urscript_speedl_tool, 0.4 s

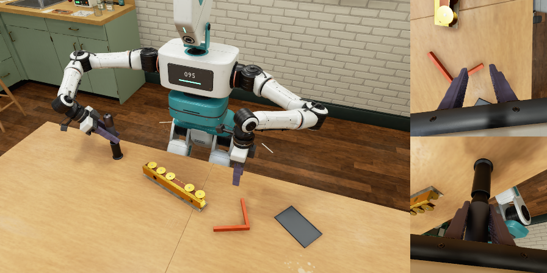R -381 780 927, 60 78 18, -28 0 96, 37. L 135 751 675, 0 100 0, 34 0 94, 45. Base. Camera 895, 1 64 77, 100 -2 0

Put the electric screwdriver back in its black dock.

speedl(in_tool([0.000, 0.000, 0.001, 0.00, 0.00, 0.00]), a=5) # right
rq_move(106) # right
speedl(in_tool([0.000, 0.000, 0.000, 0.00, 0.00, 0.00]), a=5) # left
rq_move(165) # left
set_base([0.000, 0.000, 0.000])
